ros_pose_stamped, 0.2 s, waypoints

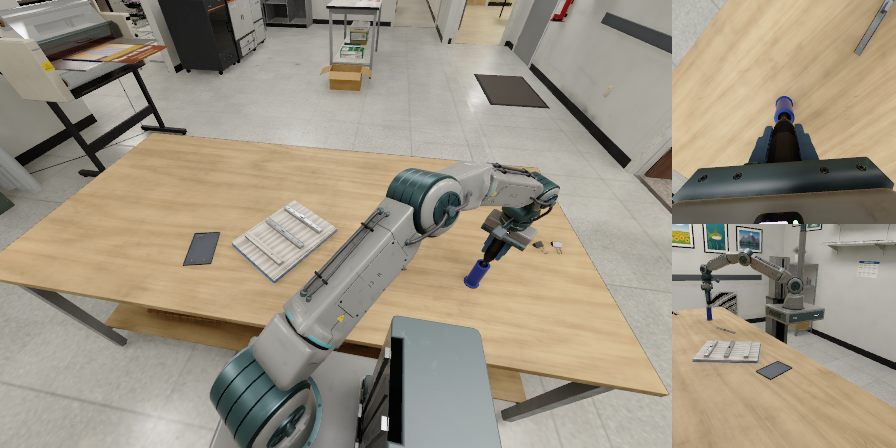R -421 -471 168, 0 0 -100, 81 -59 0, 29. Base. Head -80 47. Camera -63 71 785, 12 -67 -73, -98 -17 0
pose: {position: {x: -0.4209, y: -0.4705, z: 0.1680}, orientation: {x: 0.891, y: 0.453, z: 0.002, w: 0.000}}
gripper: {position: 0.0294}
base: {forward: 0.0000, left: 0.0000, turn_left: 0.000}
head: {pan: -1.395, tilt: 0.816}

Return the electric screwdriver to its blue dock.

pose: {position: {x: -0.4210, y: -0.4707, z: 0.1598}, orientation: {x: 0.893, y: 0.450, z: 0.001, w: -0.002}}
gripper: {position: 0.0194}
base: {forward: -0.0001, left: -0.0001, turn_left: 0.000}
head: {pan: -1.389, tilt: 0.816}
